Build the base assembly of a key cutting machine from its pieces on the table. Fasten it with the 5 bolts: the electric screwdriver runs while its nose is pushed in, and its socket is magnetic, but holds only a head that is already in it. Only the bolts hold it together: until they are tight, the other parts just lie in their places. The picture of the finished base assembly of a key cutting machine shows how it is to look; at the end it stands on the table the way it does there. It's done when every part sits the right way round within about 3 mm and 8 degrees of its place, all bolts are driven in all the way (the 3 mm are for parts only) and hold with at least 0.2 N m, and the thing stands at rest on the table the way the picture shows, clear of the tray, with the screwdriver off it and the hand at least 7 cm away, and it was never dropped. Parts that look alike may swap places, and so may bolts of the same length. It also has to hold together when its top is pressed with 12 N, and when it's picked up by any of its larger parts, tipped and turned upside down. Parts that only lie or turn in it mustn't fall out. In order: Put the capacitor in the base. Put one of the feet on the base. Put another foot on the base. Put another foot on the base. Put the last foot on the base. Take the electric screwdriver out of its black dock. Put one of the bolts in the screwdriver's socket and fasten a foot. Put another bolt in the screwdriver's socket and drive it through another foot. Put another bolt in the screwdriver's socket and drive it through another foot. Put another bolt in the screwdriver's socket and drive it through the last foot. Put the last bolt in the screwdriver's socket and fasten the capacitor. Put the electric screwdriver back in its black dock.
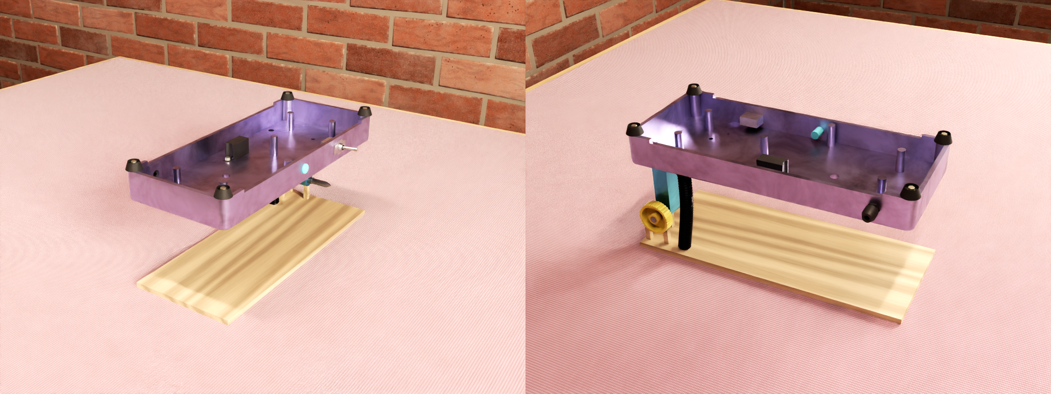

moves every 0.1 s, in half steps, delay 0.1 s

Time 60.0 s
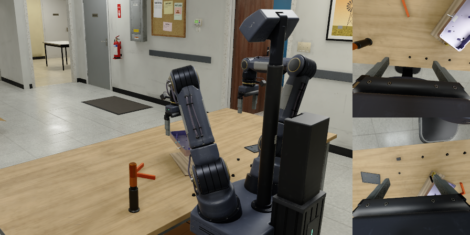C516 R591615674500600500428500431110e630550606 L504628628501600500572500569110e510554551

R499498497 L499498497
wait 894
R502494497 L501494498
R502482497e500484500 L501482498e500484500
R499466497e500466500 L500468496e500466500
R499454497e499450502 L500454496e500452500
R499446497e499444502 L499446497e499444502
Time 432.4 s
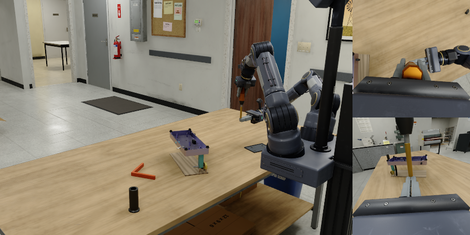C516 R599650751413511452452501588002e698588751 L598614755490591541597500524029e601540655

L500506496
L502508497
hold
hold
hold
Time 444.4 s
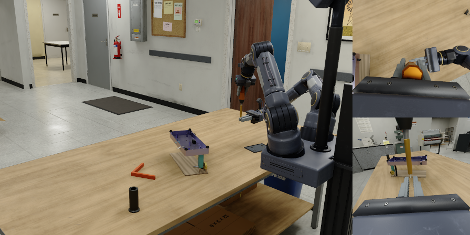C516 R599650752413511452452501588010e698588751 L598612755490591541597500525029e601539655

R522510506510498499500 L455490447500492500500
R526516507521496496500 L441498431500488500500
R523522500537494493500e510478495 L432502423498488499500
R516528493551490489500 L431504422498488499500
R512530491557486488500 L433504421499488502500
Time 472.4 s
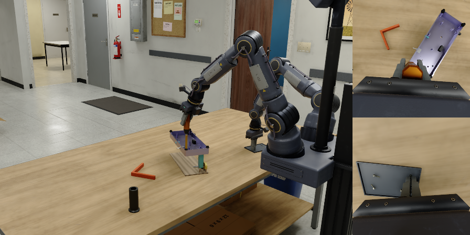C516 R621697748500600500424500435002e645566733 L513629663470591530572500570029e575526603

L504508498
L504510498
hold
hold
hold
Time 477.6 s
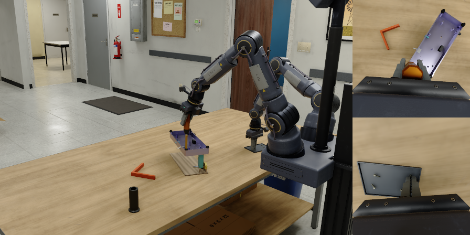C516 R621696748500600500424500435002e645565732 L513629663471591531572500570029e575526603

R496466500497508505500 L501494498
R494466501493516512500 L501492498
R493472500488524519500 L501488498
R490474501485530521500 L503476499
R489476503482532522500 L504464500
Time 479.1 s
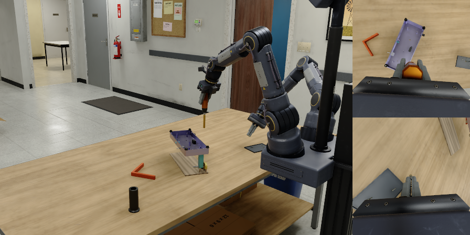C516 R611674750446579470416450520002e687567745 L539608691477591534582500557029e583522605

R488470500466524514500 L566488569500512500500e500506542
R489470503464524513500 L567492570500510500500
R489470503462524512500 L567494570500510500500
R489470503462522512500 L567494570500512500500
R490470501461520514500 L565496570501512498500
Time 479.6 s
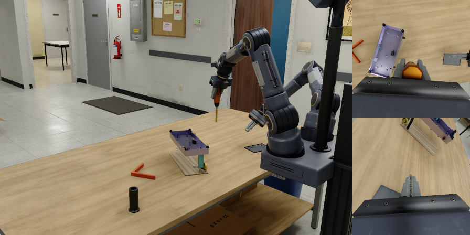C516 R608666751429559461431454556002e696574747 L557606711481591536588500548029e585524617

R488470500459518513500 L563498569503512499500
R490470501459516510500 L565498570502512501500
R490470501459514510500 L566496569502512501500
R491470504459512510500 L566494569502512501500
R490470501459510510500 L566494569500510500500
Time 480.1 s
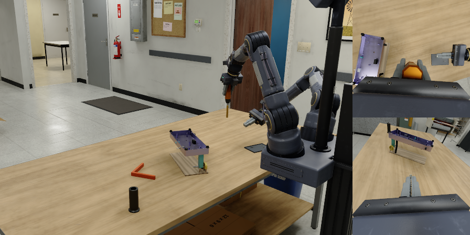C516 R605658753418534455445474580002e701582749 L574606731485591538593500538029e589527632

R490470501459508510500 L569496571501512498500
R490474501463506507500 L566498569503512499500
R483476494471504506500 L565498566503512499500
R477480488483504504500 L561498561502512501500
R477486484491502504500 L544508543502508501500
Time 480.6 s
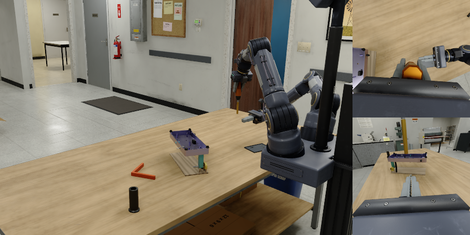C516 R602651753413513452452499587002e700589750 L593606750489591540596499527029e596535648

R482492487 L521520523
R488494493 L506516506
R496496495
L500498496
hold
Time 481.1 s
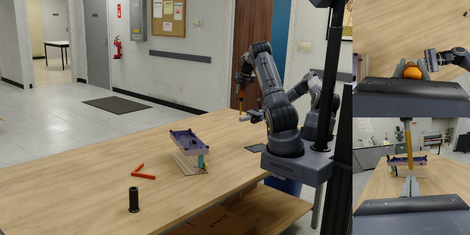C516 R598650751413510452452501588002e699590751 L597609756490591541597500525029e599540655

hold
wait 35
L500500496
L503510495
L504516493
L503516495500502500500
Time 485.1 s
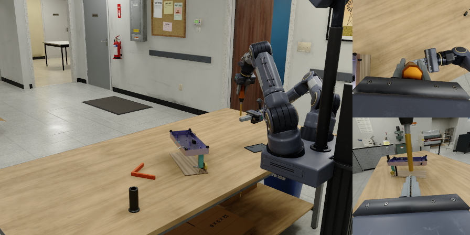C516 R599650751413510452452501588002e699590751 L597610755490591541597500525029e599540655

L500510496
L500506496
L501504494
L501504494
L501506494
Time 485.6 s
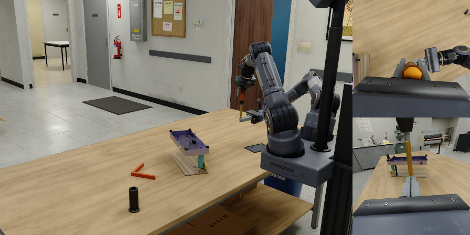C516 R599650751413511452452501588002e699590751 L598614755490591541597500524029e599540655

L500508496
L500508496
L500510496
L500510496
L500510496
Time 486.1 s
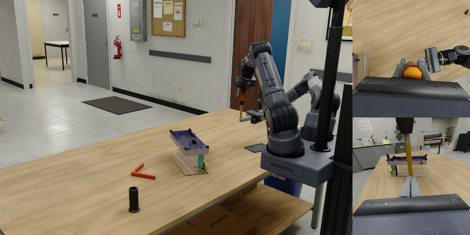C516 R599650751413511452452500588002e699590751 L598615755490591541597500524029e599540655

hold
R499494497499500502504 L500506496
L500506496
hold
hold
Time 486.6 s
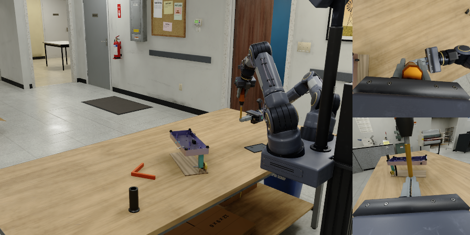C516 R599650752413511452452501588002e699590751 L598615755490591541597500524029e599540655

hold
hold
hold
hold
hold
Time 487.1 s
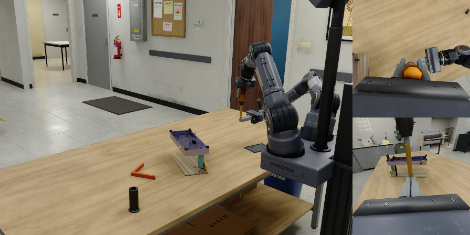C516 R599650752413511453452501588002e699590751 L598615755490591541597500524029e599540655

hold
hold
hold
hold
hold
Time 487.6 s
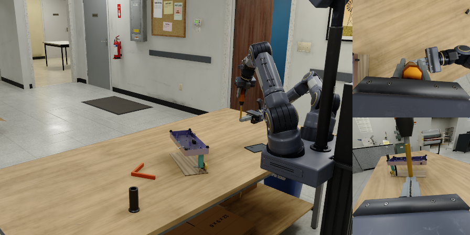C516 R599650752413511452452501588002e699590751 L598615755490591541597500524029e599540655

hold
hold
hold
hold
hold
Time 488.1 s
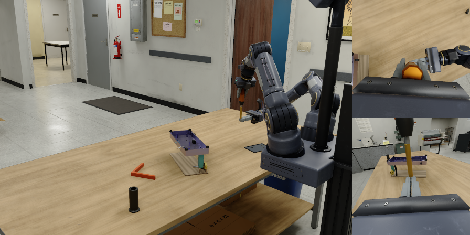C516 R599650752413511453452501588002e699590751 L598615755490591541597500524029e599540655

hold
hold
hold
hold
hold
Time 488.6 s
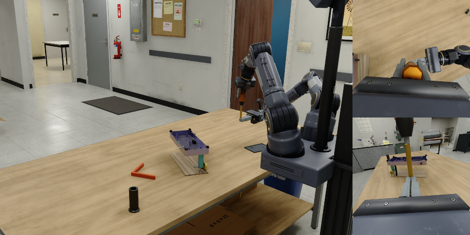C516 R599650752413511452452501588002e699590751 L598615755490591541597500524029e599540655

hold
hold
hold
hold
hold
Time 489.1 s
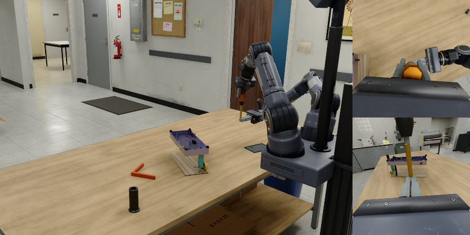C516 R599650752413511453452501588002e699590751 L598615755490591541597500524029e599540655

hold
hold
hold
hold
hold
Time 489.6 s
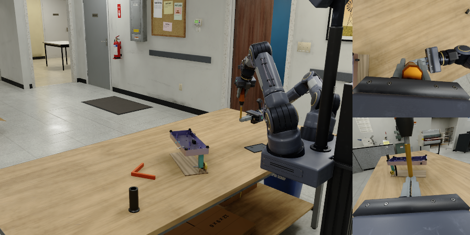C516 R599650752413511453452501588002e699590751 L598615755490591541597500524029e599540655

hold
hold
hold
hold
hold
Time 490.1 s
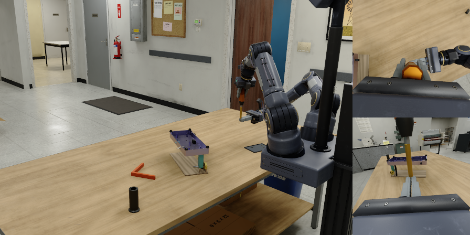C516 R599650752413511452452501588002e699590751 L598615755490591541597500524029e599540655

hold
hold
hold
hold
hold
